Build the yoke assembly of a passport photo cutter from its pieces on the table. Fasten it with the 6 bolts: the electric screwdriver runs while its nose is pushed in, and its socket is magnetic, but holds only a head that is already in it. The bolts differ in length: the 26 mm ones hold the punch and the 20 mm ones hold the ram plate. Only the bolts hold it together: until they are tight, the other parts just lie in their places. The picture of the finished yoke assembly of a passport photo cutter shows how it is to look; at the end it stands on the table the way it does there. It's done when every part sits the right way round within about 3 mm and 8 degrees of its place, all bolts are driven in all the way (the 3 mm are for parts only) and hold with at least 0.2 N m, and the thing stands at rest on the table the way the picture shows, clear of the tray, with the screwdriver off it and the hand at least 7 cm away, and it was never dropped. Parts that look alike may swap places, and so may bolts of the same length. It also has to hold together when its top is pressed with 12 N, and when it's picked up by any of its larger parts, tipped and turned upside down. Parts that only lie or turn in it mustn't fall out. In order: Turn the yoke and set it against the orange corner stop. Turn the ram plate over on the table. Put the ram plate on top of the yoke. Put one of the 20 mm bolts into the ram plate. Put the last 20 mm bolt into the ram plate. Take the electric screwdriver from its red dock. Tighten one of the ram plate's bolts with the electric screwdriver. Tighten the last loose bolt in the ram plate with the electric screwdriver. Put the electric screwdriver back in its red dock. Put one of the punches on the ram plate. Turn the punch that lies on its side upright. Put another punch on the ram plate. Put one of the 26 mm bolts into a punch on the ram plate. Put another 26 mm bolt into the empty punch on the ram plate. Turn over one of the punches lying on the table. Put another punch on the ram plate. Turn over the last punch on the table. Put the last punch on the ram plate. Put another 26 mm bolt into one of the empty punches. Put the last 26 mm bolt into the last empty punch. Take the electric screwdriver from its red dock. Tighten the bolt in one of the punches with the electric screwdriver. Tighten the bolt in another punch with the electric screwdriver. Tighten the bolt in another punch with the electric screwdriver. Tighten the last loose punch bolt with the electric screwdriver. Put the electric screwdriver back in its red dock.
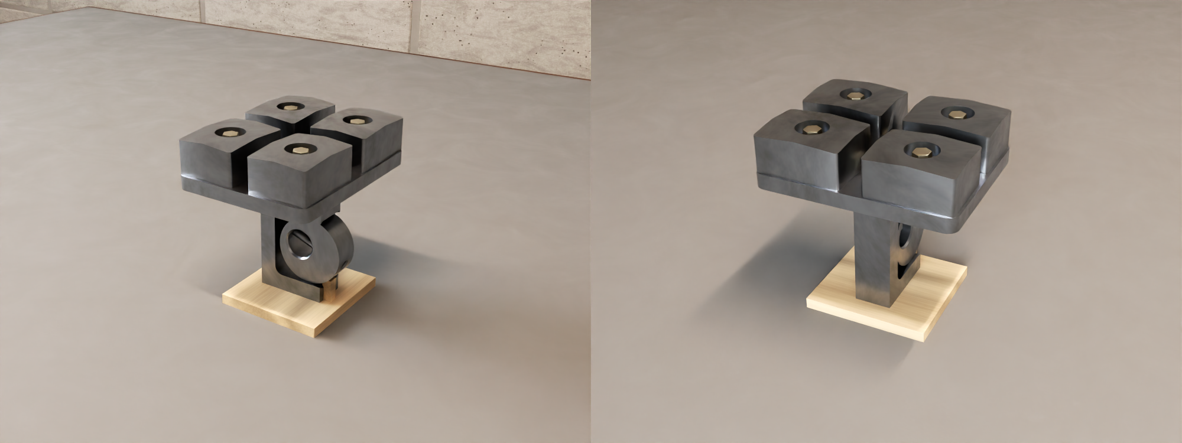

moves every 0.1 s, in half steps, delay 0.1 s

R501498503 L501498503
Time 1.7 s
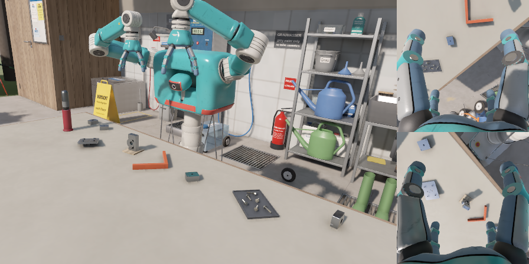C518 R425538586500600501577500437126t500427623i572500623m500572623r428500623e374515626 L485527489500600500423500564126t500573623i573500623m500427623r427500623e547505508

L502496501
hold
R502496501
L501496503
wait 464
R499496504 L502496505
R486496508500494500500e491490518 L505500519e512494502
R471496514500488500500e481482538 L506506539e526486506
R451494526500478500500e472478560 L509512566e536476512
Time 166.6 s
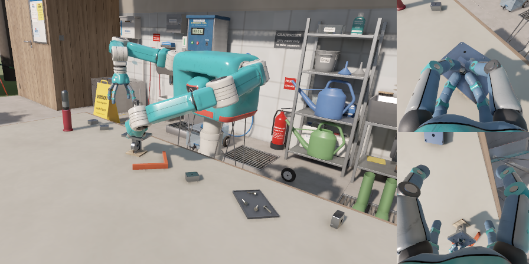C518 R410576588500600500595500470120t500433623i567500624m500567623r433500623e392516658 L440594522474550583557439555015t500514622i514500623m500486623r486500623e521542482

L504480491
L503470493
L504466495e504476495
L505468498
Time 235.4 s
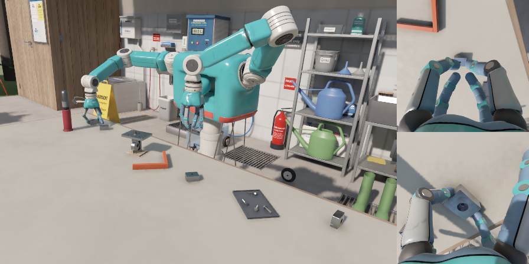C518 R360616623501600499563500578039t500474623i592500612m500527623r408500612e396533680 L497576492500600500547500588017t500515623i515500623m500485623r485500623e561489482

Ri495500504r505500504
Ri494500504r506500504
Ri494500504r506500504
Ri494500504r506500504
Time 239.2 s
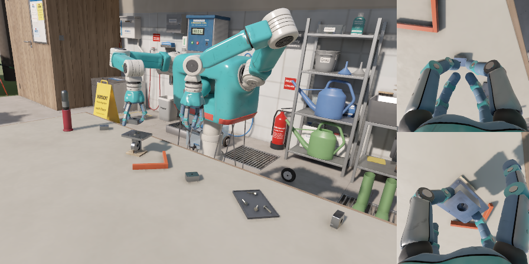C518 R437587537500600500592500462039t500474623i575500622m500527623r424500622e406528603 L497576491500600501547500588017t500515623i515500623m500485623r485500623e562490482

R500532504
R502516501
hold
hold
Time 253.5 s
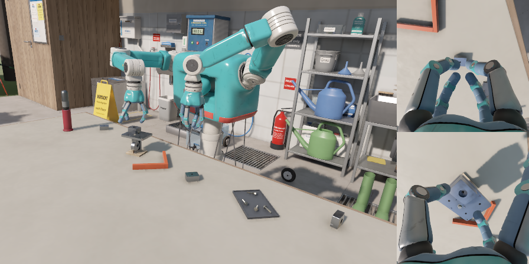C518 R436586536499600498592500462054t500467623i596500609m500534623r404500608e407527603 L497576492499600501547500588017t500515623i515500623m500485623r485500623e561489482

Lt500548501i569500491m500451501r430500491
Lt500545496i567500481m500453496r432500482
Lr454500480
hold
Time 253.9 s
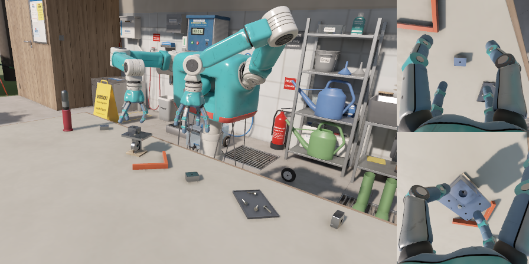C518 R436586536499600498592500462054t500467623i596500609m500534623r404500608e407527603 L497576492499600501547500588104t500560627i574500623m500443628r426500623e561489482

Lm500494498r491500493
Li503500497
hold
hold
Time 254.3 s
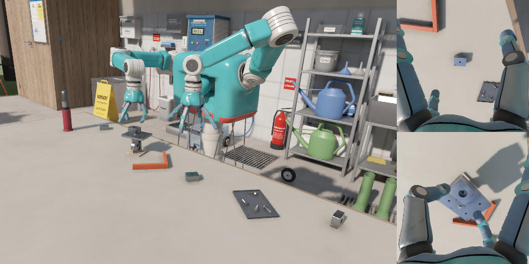C518 R436586536499600498592500462054t500467623i596500609m500534623r404500608e407527603 L497576492499600501547500588126t500572623i595500609m500427623r404500609e561489482

hold
hold
R500488504 Lt500491500m500509500
R497474507 L502494501t500488500m500512500
R487468527500498500500 L502490501t500489500m500511500
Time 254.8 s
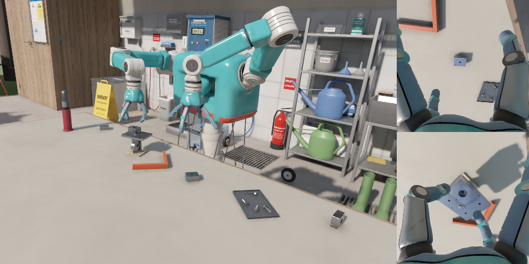C518 R436584537499600498592500462054t500467623i596500609m500534623r404500608e406527603 L497576492500600501547500588123t500568624i596500608m500432624r403500608e561489482

R471476558500494500500 L502486501t500491499m500511499
R460484581500492500500 L501486503t500493500m500511500
R457486589503490499500 L503486503m500511500
R456486590503490499500 L506486500500498500500t500495500m500512500
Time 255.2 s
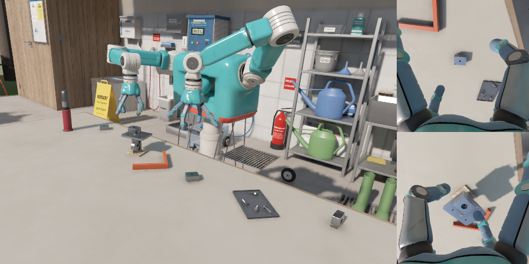C518 R429580549499600498594500466054t500467623i596500609m500534623r404500608e400525614 L497574492499600500547500588097t500556623i596500608m500446623r403500608e562488482

R456486592503492499500 L507486498500496500500t500494500m500512500
R455486594503492499500 L520490488500484500500t500493500m500512500
R458486591503492499500e484484597 L542498473500466500500t500492500m500511500e550518493
R462486586502492501500 L566506457500452500500t500492500m500505500
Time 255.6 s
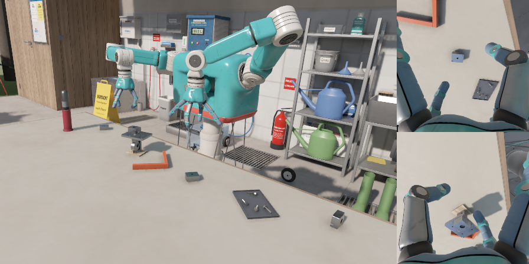C518 R419578569500600499596500472054t500467623i596500609m500534623r404500608e393523634 L500572490499600500539500592077t500549623i596500608m500459623r403500608e565488482

R463486580502492501500 L578512447500440500500t500492500m500504500e588542493
R467488569503492499500 L582516444498436499500t500491500
R476490551 L583522442498434499500t500496499i500500501m500509498r501500501e588550504
R487492529 L583522440500434500500t500485496i498500502m500524492r504500504
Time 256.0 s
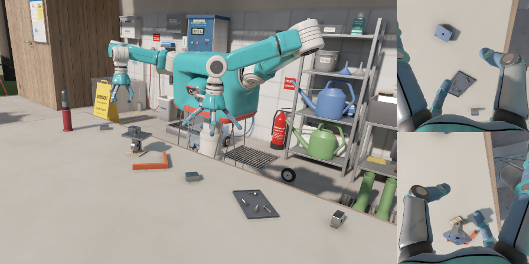C518 R411576585500600500597500478054t500467623i596500609m500534623r404500608e391521653 L517575478499600500495500600062t500539623i596500608m500464623r403500608e583496481

R495496513500498500500 L587520437500436500500t500475491i496500504m500536483r505500504
R500496504 L584518438501436498500t500499501i501500500m500494502r499500499
L583520442501436498500m500482506
L583520442498434499500
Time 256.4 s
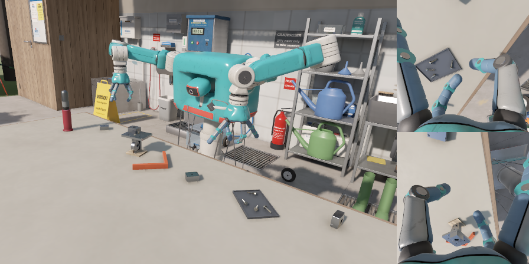C518 R410576588500600500598500479054t500467623i596500609m500534623r404500608e392520658 L535581465500600501448499586029t500526620i595500610m500484618r406500611e600505485

L583520440498436499500
L583520440500436500500
L583518442500436500500
L582516444498434499500
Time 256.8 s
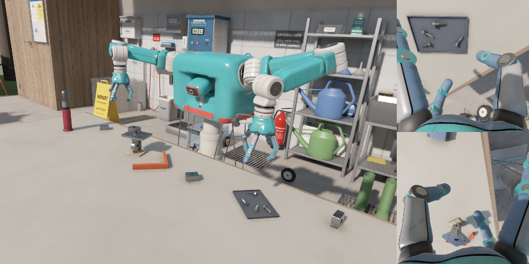C518 R410575588500600500598500479054t500467623i596500609m500534623r404500608e392520658 L553586453499600500414499551057t500535624i595500610m500465623r404500608e610511490

L582514444498434499500
L582516444500436500500
L584518444500436500500
L586518443498436499500
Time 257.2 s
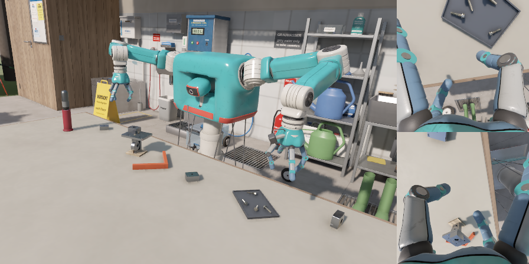C518 R410575588500600500598500479054t500467623i596500609m500534623r404500608e392520658 L571590440499600500400499504057t500535623i595500610m500465623r404500608e614513494

L587518441498436499500
L584518443500436500500
L581516441500436500500
L575518445499438497500
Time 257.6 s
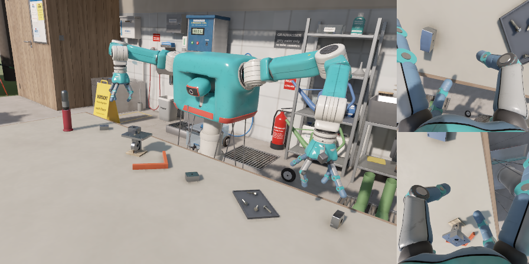C518 R410575588500600500598500479054t500467623i596500609m500534623r404500608e392520658 L590595428499600500410499457057t500535623i595500610m500465623r404500608e613513492

L566522451499444497500
L550526464498460499500e470522471
L525530484500482500500
L509524499500496500500
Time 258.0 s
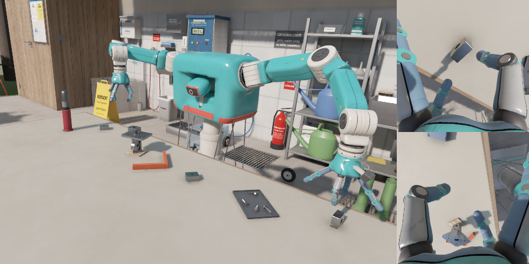C518 R410576588500600500598500479054t500467623i596500609m500534623r404500608e392520658 L602600419500600500431500428057t500535623i595500610m500465623r404500608e605515485

L500508500
hold
hold
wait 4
L500498500
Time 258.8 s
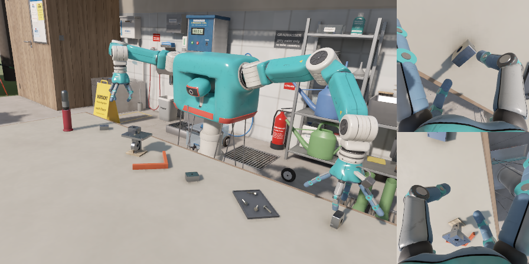C518 R410575588500600500598500479054t500467623i596500609m500534623r404500608e392520658 L602603419500600500431500428057t500535623i595500610m500465623r404500608e604517484

L499506497
L499516491
L500524489
L499530491
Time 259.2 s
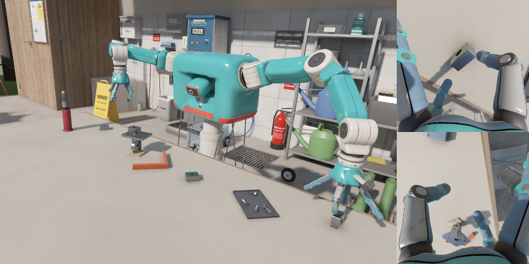C518 R410575588500600500598500479054t500467623i596500609m500534623r404500608e392520658 L602606418500600500431500428057t500535623i595500610m500465623r404500608e602518482

L501528496
L501522498
L501512498
hold
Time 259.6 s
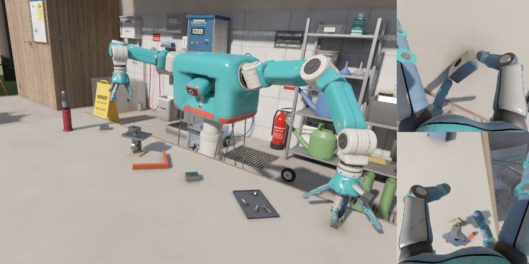C518 R410575588500600500598500479054t500467623i596500609m500534623r404500608e392520658 L602612416500600500431500428057t500535623i595500610m500465623r404500608e599522479

L502498501
Lt500497500i501500499m500502500
Lt500494500m500505500
hold
Lt500494500m500505500
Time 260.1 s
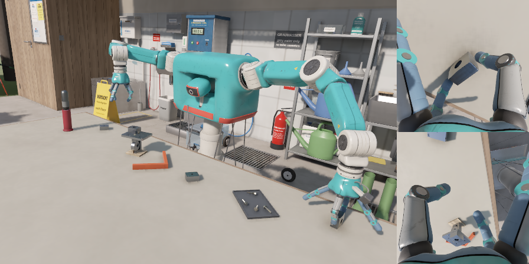C518 R410575588500600500598500479054t500467623i596500609m500534623r404500608e392520658 L602612416500600500431500428051t500532623i595500610m500467623r404500608e598523479

Lt500494500m500505500
Lt500494500m500505500
Lt500499500m500505500
Lt500497499m500504499r501500501
Lt500493497i499500501m500509497r505500504
Li496500503
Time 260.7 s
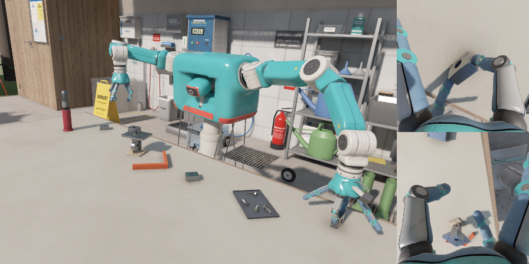C518 R410575588500600500598500479054t500467623i596500609m500534623r404500608e392520658 L602612416500600500431500428042t500527624i595500610m500472624r404500608e598523479

Lt500492497i495500504m500509497r505500504
Li495500504r505500504
Li495500504r505500504
Li495500504r506500504
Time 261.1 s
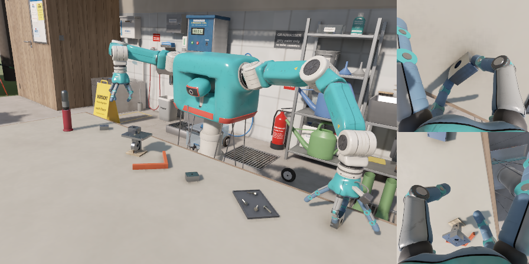C518 R410575588500600500598500479054t500467623i596500609m500534623r404500608e392520658 L602612416500600500431500428041t500526623i590500614m500472623r410500613e598523479

Li497500502r506500504
Lr506500504
Lr506500503
L497496507m500510497
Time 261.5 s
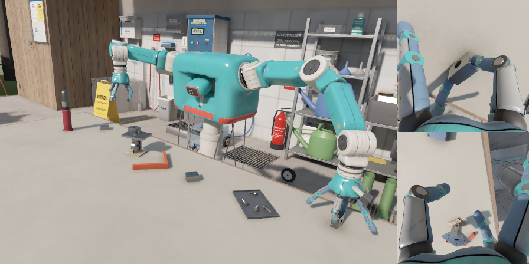C518 R410575588500600500598500479054t500467623i596500609m500534623r404500608e392520658 L602612416500600500431500428041t500526623i584500618m500472623r416500618e598523479

L491494513
L485496516r502500501
L485498516m500509497
L485498516
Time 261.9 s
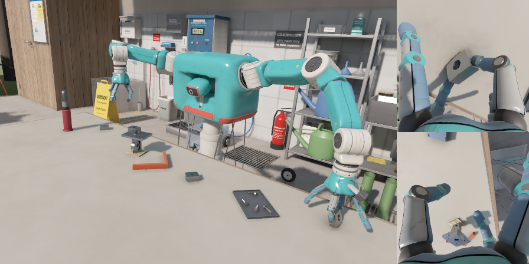C518 R410575588500600500598500479054t500467623i596500609m500534623r404500608e392520658 L600612419500600500431500428040t500526623i583500619m500472623r420500620e600521480

L485502516
L488508515
L489512513t500493498
L491512512
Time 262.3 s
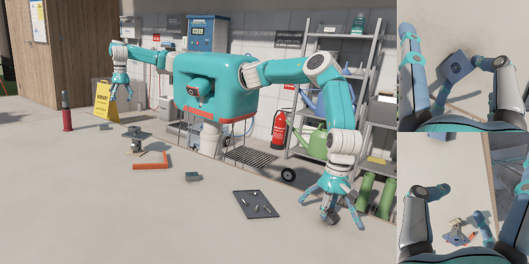C518 R410575588500600500598500479054t500467623i596500609m500534623r404500608e392520658 L597614422500600500431500428040t500526623i583500619m500472623r421500620e601519481

L492514510
L495508507
hold
L499498502
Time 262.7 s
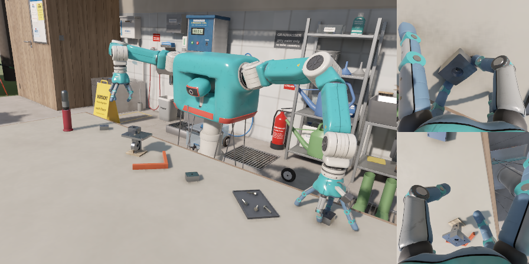C518 R410575588500600500598500479054t500467623i596500609m500534623r404500608e392520658 L595617423500600500431500428040t500526623i583500619m500472623r421500620e601520481

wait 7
Lt500494498m500508497
Lt500497499i501500499m500503499
Lt500501500i501500500m500499500
Lt500502500m500498500
Lt500503500i501500499m500497500
L500498500t500504500m500496500
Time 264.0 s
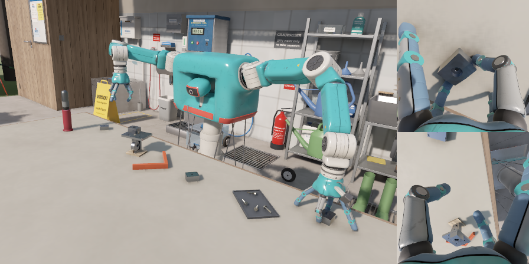C518 R410575588500600500598500479054t500467623i596500609m500534623r404500608e392520658 L595617423500600500431500428044t500528623i583500619m500470623r421500620e601520481

Lt500507500i506500496m500494500r493500496
Li509500493m500496500r488500493
Li509500493r486500491
Li507500494m500499500r489500492
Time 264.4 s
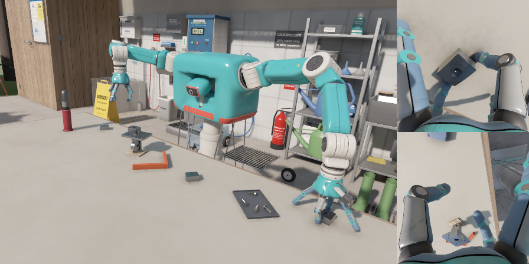C518 R410575588500600500598500479054t500467623i596500609m500534623r404500608e392520658 L595617423500600500431500428055t500534623i589500614m500465623r414500616e600520481

Lt500499500i507500494m500501500r493500494
L502482501
L502466501500496500500r497500498
L502462501500472500500
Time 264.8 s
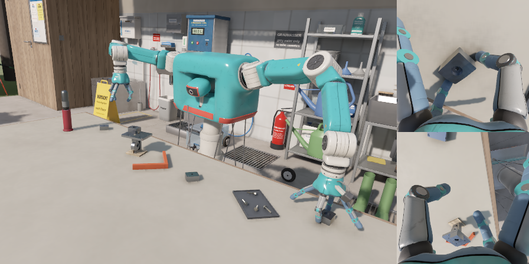C518 R410575587500600500598500479054t500467623i596500609m500534623r404500608e392520658 L595615423500600500431500428055t500534623i593500611m500466623r405500609e601519481

L503470499500444500500i503500497
L504480495500422500500
L505488493500412500500
L502492494500408500500i502500498
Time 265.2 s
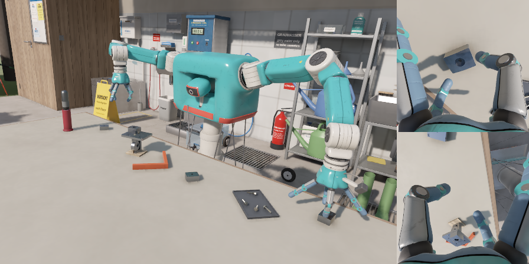C518 R410575588500600500598500479054t500467623i596500609m500534623r404500608e392520658 L596610422500600500469500405054t500534623i594500610m500466623r404500608e603517483

L501494496500408500500
L502494494500408500500
L504494495500408500500i502500498
L504494495500406500500
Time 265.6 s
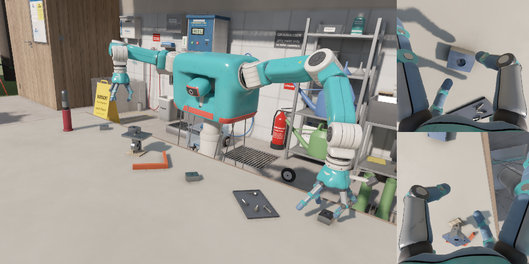C518 R410575588500600500598500479054t500467623i596500609m500534623r404500608e392520658 L596609421500600500537500407054t500534623i594500611m500466623r404500608e602517482

L502494494500406500500
L502494494500408500500i502500498
L504494495500408500500
L504494495500408500500
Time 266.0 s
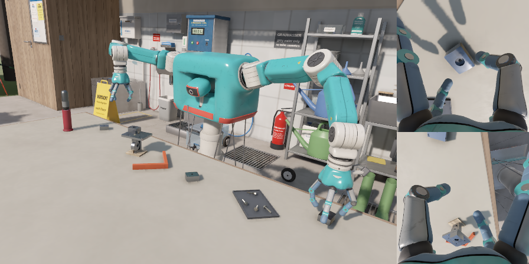C518 R410575588500600500598500479054t500467623i596500609m500534623r404500608e392520658 L596609420500600500588500452054t500534623i593500612m500466623r404500608e601518482

L504492495500408500500i502500498e503504499
L502492494500408500500
L503494497500408500500i504500496
L501494496500412500500
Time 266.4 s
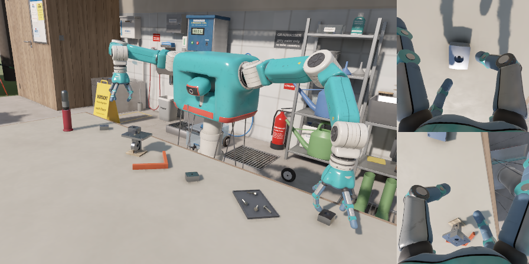C518 R410575588500600500598500479054t500467623i596500609m500534623r404500608e392520658 L597608418500600500598500519054t500534623i591500613m500466623r404500608e601518481

L502494494500416500500
L503496497500434500500
L503496499500456500500
L503496499500476500500
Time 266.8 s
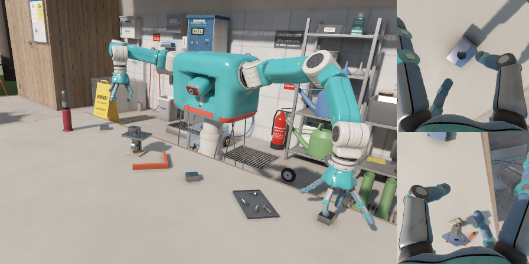C518 R410576588500600500598500479054t500467623i596500609m500534623r404500608e392520658 L598607417500600500574500567054t500534623i592500612m500466623r404500608e600519481

hold
L502496501500498500500
hold
hold
L499498502
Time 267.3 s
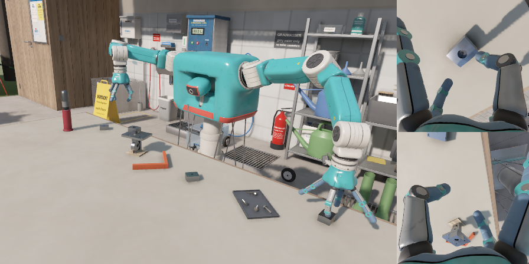C518 R410575588500600500598500479054t500467623i596500609m500534623r404500608e392520658 L598607417500600500569500573054t500534623i592500612m500466623r404500608e600519481

hold
hold
L502496501
hold
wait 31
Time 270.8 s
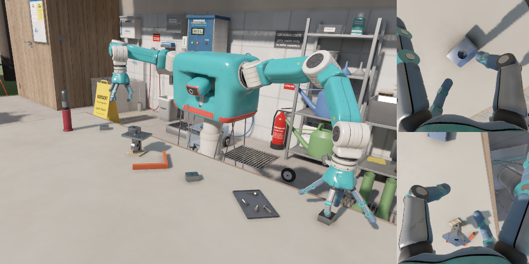C518 R410575588500600500598500479054t500467623i596500609m500534623r404500608e392520658 L598607417500600500569500572054t500534623i592500612m500466623r404500608e600519481

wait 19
L501502509
L499512519
L500520522500502500500
L501524515
L502524507
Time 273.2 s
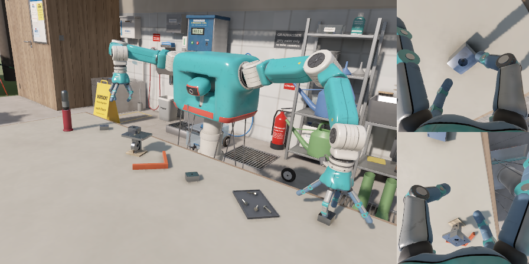C518 R410575588500600500598500479054t500467623i596500609m500534623r404500608e392520658 L597610420500600500569500572054t500534623i592500612m500466623r404500608e601518482

L499522504
L499514502
L500506500
hold
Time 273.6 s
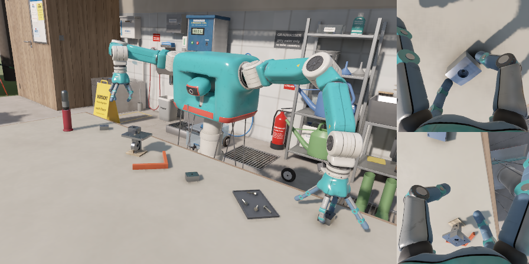C518 R410575588500600500598500479054t500467623i596500609m500534623r404500608e392520658 L597615421500600500570500572054t500534623i592500612m500466623r404500608e600520481

hold
Lt500498500m500502500
Lt500494500m500505500
L502498501m500505500
Lt500494500m500505500
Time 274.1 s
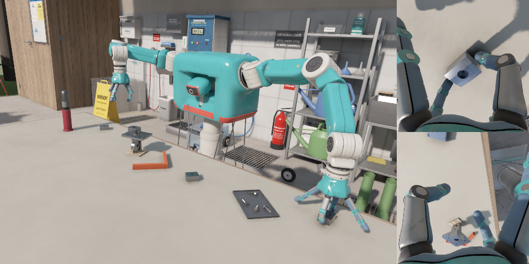C518 R410575588500600500598500479054t500467623i596500609m500534623r404500608e392520658 L597616421500600500570500572051t500532623i592500612m500468623r404500608e600521480

Lt500494500m500505500
Lt500499500m500505500
Lt500497499m500503499
Lt500492496i503500498m500510496r501500501
Lt500486494i499500500m500517493r504500504
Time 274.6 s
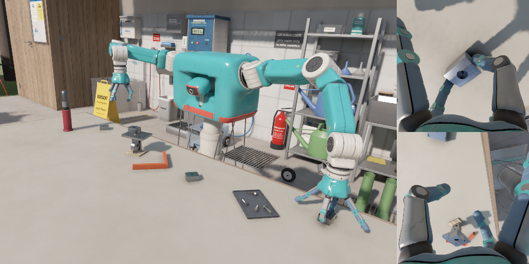C518 R410575588500600500598500479054t500467623i596500609m500534623r404500608e392520658 L597616421500600500570500572042t500528624i592500612m500472624r404500608e600521480

Lt500484493i497500502m500520491r506500505
Lt500485494i495500504r506500505
Li495500504r505500504
Li494500504r505500504
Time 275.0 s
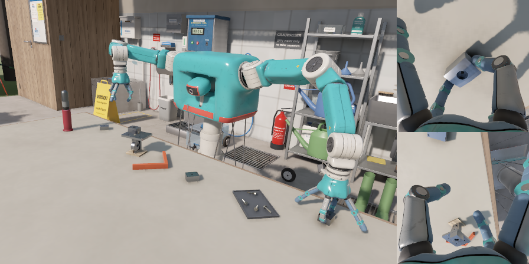C518 R410575588500600500598500479054t500467623i596500609m500534623r404500608e392520658 L598616421500600500570500572039t500526623i590500613m500473623r408500613e600521480

Li494500504r505500504
Li495500503
Li495500503r503500502
hold
